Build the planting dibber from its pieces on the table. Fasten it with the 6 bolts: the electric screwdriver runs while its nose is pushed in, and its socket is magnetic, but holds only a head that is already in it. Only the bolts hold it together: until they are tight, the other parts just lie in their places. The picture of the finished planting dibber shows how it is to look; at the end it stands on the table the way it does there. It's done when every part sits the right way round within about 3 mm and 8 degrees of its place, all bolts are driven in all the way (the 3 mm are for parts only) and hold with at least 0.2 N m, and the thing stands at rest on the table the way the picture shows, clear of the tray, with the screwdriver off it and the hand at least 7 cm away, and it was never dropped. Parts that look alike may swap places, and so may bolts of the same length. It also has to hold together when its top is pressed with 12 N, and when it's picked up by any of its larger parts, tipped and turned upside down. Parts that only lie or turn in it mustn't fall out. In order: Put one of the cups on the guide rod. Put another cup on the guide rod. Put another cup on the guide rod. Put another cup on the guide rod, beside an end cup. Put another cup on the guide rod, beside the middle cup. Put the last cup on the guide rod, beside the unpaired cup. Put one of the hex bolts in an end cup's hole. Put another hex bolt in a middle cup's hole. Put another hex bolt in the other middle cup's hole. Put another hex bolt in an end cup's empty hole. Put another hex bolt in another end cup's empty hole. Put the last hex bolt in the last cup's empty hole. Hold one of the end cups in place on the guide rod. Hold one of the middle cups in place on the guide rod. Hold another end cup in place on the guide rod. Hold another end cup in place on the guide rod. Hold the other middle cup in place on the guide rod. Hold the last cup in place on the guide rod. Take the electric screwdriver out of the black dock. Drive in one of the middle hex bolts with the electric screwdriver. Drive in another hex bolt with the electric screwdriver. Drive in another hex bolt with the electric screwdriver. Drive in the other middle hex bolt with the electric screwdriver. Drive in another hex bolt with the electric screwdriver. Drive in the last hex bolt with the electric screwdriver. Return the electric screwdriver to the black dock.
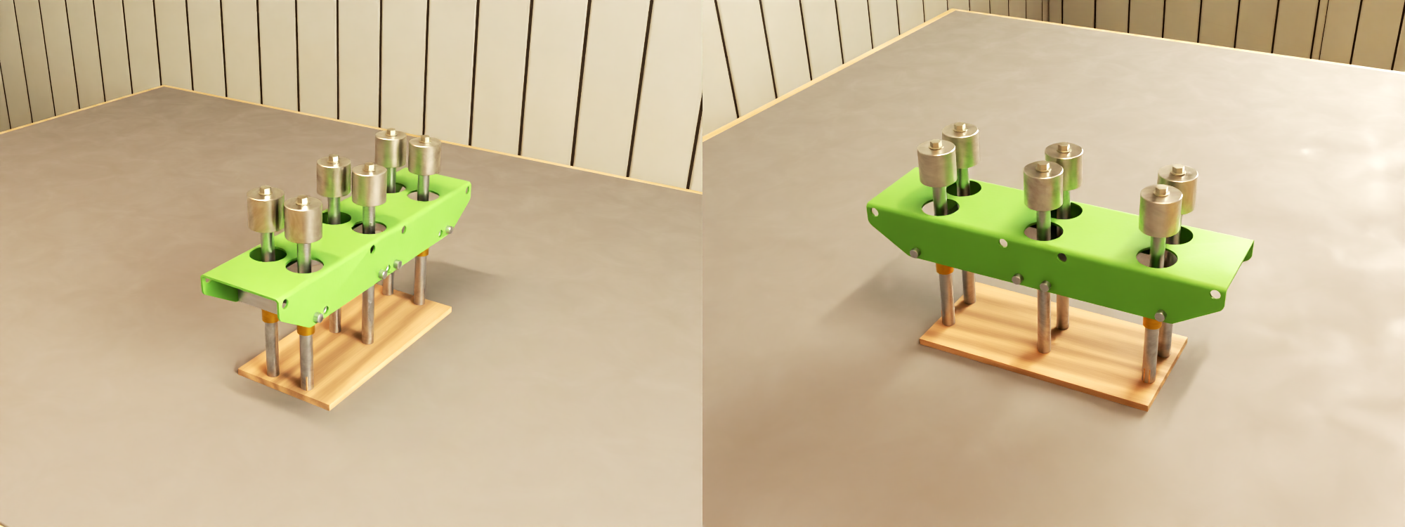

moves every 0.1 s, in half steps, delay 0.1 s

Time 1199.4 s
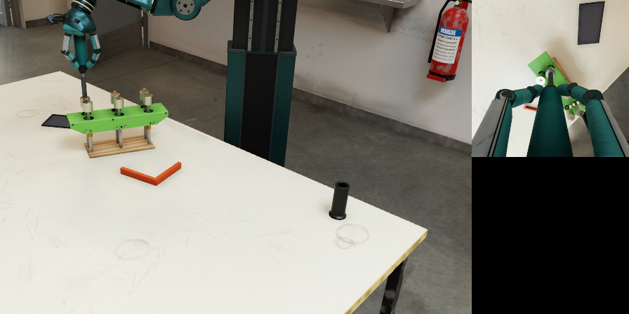C527 R394628642500600500566500575025t500478652i519511652m483510652e470582656

R501510501t502534479i465467464m531485477
Rt502533480i465468465m531485477
Rt502533480i465468465m531485477
R500510500t502534479i465467464m531485476
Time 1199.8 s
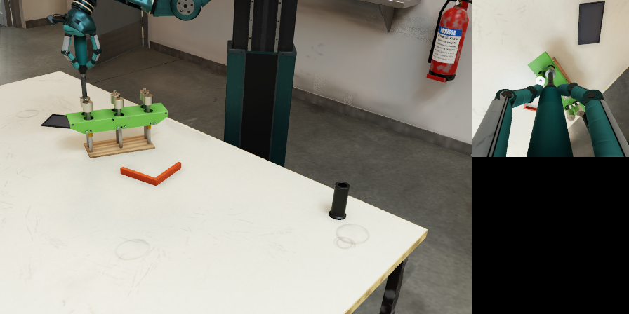C527 R394628643500600500566500575025t500478652i519511652m483510652e470583656

Rt502533480i465467464m531485477
Rt502534480i465468465m531485477
Rt502534480i465468465m531485477
Rt502534479i465468465m531485477
Rt502534480i465467465m531485477
Rt502533480i465467465m531485477
Rt502533480i465467465m531485477
Rt502534479i465467464m531485476
Rt502534479i465467464m531485477
Rt502534480i465468465m531485477
Rt502533480i465468465m531485477
Rt502533480i465468465m531485477
Rt502534479i465467464m531485477
Rt502534479i465467464m531485477
Rt502534480i465468465m531485477
Rt502533480i465468465m531485477
Rt502533480i465468465m531485477
Rt502534479i465467464m531485477
Rt502534479i465467464m531485477
Rt502534480i465467465m531485477
Rt502533480i465468465m531485477
Rt502533480i465467465m531485477
Rt502534479i465467464m531485476
Rt502534479i465467464m531485477
Rt502534480i465467465m531485477
Rt502533480i465467465m531485477
Rt502533480i465467465m531485477
Rt502534479i465467465m531485477
